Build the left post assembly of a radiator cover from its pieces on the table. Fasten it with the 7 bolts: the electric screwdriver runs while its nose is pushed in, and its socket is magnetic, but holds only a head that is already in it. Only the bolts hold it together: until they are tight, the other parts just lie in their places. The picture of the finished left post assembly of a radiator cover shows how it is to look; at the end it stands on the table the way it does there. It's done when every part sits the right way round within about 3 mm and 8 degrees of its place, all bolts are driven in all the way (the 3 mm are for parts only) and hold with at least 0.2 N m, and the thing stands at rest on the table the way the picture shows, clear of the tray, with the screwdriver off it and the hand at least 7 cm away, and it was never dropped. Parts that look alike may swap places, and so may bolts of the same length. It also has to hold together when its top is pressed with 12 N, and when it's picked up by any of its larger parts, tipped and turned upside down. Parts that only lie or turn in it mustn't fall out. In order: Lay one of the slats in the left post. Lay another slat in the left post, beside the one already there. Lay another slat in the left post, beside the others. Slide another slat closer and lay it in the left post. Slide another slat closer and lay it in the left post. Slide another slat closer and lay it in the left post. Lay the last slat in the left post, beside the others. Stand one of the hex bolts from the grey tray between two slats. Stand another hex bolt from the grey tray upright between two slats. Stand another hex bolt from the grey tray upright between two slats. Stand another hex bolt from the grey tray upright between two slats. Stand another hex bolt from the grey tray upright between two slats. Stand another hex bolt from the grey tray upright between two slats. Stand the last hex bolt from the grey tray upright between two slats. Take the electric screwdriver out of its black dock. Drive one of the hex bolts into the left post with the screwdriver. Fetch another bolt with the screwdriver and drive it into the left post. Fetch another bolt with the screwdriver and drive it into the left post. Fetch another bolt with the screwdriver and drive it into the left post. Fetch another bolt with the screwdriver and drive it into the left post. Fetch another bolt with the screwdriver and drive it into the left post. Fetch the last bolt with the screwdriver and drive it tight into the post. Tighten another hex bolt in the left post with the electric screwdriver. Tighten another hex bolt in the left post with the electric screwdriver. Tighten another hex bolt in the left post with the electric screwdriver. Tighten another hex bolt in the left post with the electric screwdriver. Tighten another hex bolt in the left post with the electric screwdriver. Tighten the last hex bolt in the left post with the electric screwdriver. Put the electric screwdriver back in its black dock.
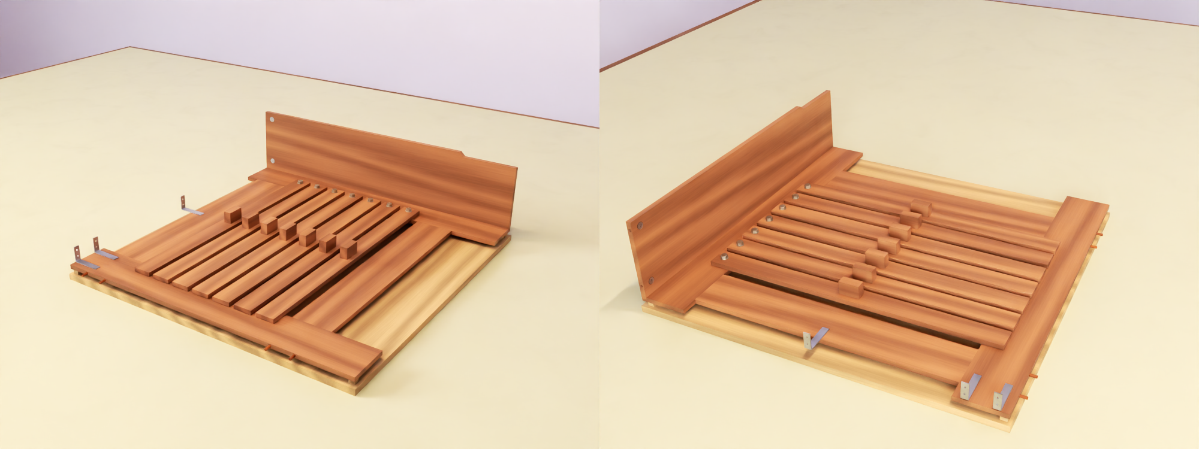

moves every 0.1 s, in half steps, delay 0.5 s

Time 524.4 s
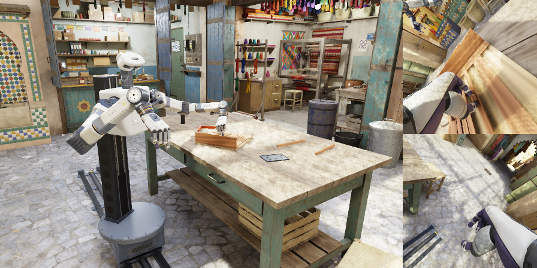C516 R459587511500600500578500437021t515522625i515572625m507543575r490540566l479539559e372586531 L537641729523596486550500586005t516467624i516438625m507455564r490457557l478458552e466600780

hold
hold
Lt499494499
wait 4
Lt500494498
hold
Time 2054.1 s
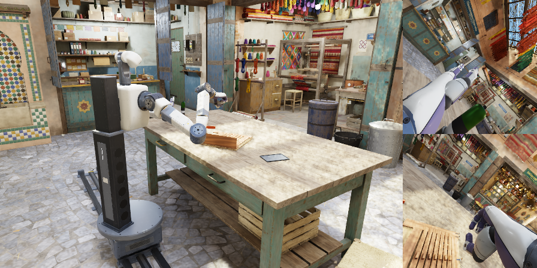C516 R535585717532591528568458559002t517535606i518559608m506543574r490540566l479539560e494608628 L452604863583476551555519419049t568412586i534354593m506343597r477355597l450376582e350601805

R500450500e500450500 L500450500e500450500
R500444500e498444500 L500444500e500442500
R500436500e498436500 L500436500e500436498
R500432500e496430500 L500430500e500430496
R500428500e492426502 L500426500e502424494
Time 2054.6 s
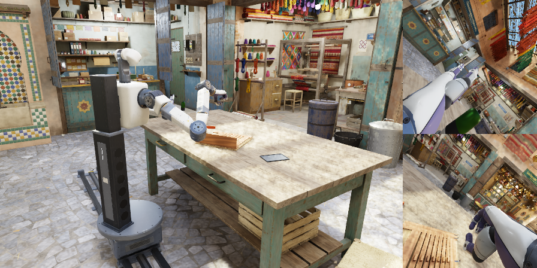C516 R535579717532591528568458559002t517535606i518559608m506543574r490540566l479539560e494604628 L452599863583476551555519419049t568412586i534354593m506343597r477355597l450376582e350597805

R500422500e488422501 L500424500e502418490
R500422500e482420503 L498424500e503418486
R500422500e476418503 L498422500e503416482
R500422500e472420505 L498422500e503416478
R500426502e466424506 L500426500e503420474
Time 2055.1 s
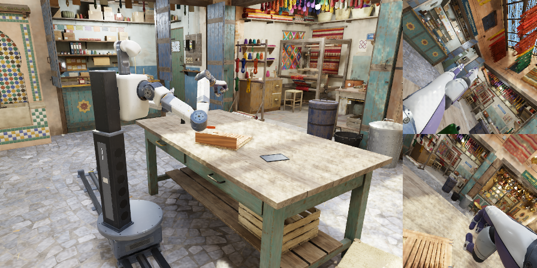C516 R535563717532591528568458559002t517535606i518559608m506543574r490540566l479539560e496588628 L452582863583476551555519419049t568412586i534354593m506343597r477355597l450376582e350582806

R500430502e462428508 L500430500e505426470
R500436502e457434510 L500436500e506430468
R500444500e455444510 L500446500e506438466
R500450502e453450510 L500450500e504444464
R500460502e453458510 L500460500e504454462
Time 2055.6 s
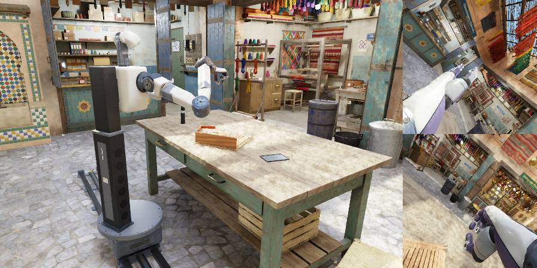C516 R535543717532590528568457559002t517535606i518559608m506543574r490540566l479539560e499568627 L452562863583476551555519419049t568412586i534354593m506343597r477355597l450376582e350562809

R500470502e453468510 L498470500e504464464
R500480502e453478510 L498482500e504474464
R502488502e457488510 L500492500e506484466
Re462494508 L500498500e505492470
R500500500e468498504 Le503496476
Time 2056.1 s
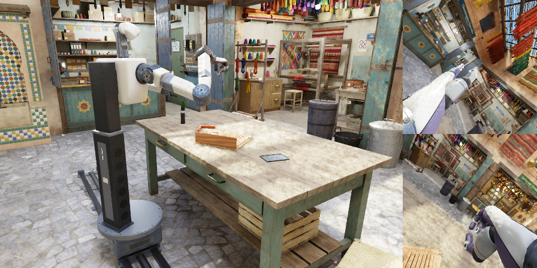C516 R535528717532590528568457559002t517535606i518559608m506543574r490540566l479539560e500553627 L452547863583476551556519419049t568412586i534354593m506343597r477355597l450376582e350547810

Re476498503 Le503496482
hold
hold
hold
hold
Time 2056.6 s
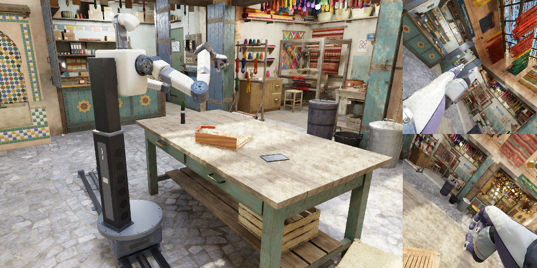C516 R535525717532590528568457559002t517535606i518559608m506543574r490540566l479539560e497548628 L452544863583476551555519419049t568412586i534354593m506343597r477355597l450376582e350542808

hold
hold
hold
hold
hold
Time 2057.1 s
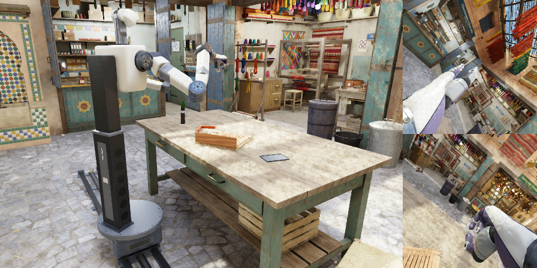C516 R535525717532591528568458559002t517535606i518559608m506543574r490540566l479539560e494548628 L452544863583476551555519419049t568412586i534354593m506343597r477355597l450376582e350541805

hold
hold
hold
hold
hold
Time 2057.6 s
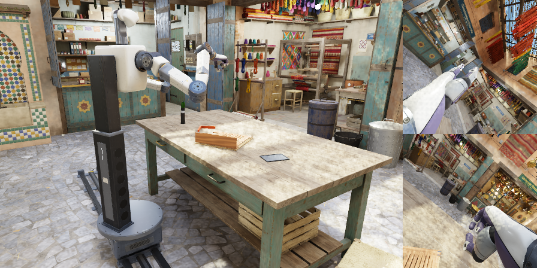C516 R535525717532591528568458559002t517535606i518559608m506543574r490540566l479539560e494548628 L452544863583476551555519419049t568412586i534354593m506343597r477355597l450376582e350541805

hold
hold
hold
hold
hold
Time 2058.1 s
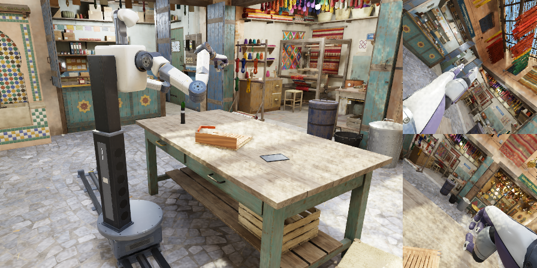C516 R535525717532591528568458559002t517535606i518559608m506543574r490540566l479539560e494548628 L452544863583476551555519419049t568412586i534354593m506343597r477355597l450376582e350541805

done
